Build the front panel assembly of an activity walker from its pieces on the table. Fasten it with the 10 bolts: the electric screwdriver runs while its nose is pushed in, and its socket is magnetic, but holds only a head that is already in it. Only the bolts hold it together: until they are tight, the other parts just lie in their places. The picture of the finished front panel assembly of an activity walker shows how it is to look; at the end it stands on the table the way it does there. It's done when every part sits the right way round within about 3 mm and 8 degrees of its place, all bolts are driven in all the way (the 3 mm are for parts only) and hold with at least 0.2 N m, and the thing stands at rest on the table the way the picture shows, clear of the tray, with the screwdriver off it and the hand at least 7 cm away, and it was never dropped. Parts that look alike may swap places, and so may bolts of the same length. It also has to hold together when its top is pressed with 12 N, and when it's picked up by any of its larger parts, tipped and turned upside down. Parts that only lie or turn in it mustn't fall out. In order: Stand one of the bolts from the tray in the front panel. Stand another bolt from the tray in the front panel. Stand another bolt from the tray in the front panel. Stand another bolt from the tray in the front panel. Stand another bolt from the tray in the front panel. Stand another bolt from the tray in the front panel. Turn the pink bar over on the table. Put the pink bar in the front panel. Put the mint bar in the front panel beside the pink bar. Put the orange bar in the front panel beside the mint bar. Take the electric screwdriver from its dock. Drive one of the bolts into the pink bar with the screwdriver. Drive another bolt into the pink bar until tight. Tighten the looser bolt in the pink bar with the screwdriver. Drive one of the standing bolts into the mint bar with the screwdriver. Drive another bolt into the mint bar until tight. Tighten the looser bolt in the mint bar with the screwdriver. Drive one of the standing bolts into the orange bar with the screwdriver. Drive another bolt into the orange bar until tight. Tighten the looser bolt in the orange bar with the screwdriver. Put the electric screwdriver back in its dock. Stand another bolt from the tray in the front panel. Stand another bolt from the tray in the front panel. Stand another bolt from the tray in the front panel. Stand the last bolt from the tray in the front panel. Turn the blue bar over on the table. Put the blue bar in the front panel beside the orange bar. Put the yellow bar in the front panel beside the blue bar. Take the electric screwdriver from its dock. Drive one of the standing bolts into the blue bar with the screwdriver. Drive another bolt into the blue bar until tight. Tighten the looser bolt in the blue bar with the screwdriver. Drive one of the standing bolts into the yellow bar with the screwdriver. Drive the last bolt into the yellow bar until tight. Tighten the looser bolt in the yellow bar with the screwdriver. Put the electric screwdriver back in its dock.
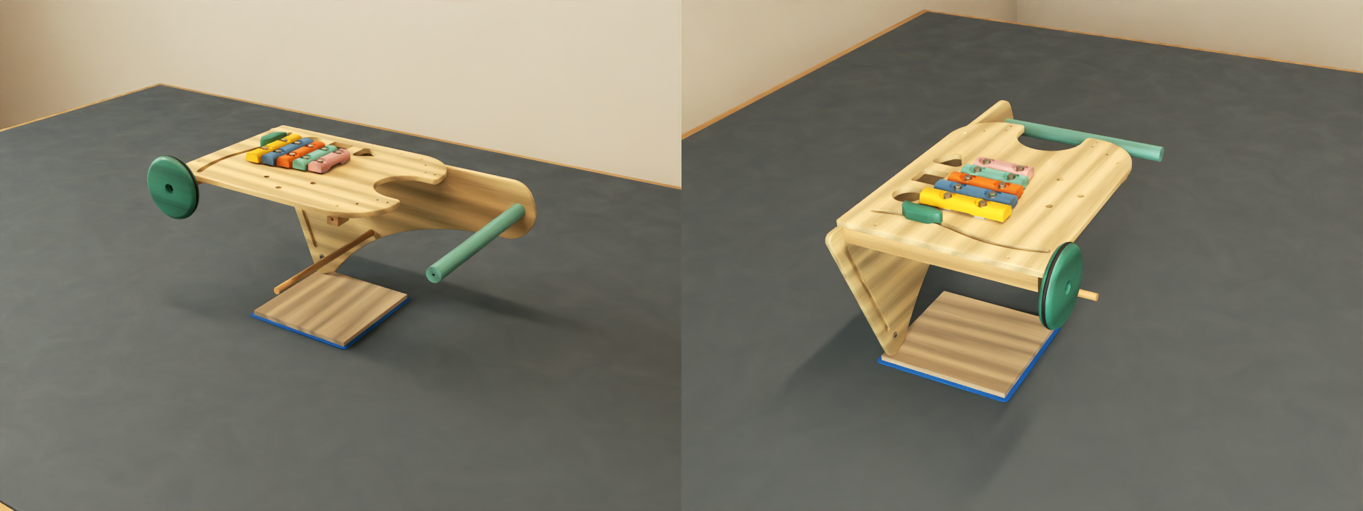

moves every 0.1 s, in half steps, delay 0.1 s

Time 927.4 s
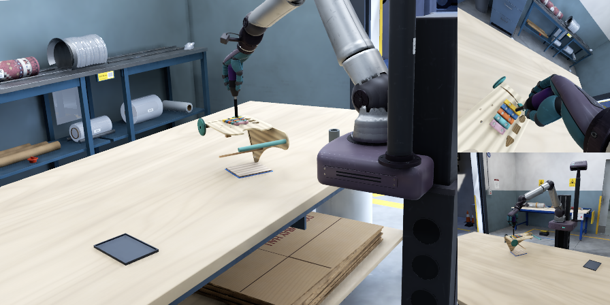C516 R505583731499600499442500582026t515525624i522565626m504566625r487559622l472561609e563498639

hold
R502506499
hold
hold
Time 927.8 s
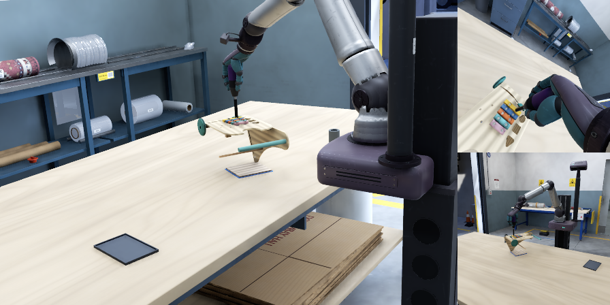C516 R505583731499600499442500582026t515525624i522565625m504566625r487559622l472561609e563499639

hold
hold
hold
hold
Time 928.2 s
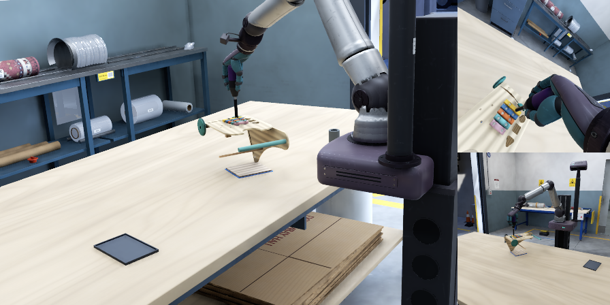C516 R505583731499600499442500582026t515525624i522565625m504566625r487559622l472561609e563499639

hold
R502506499
hold
hold
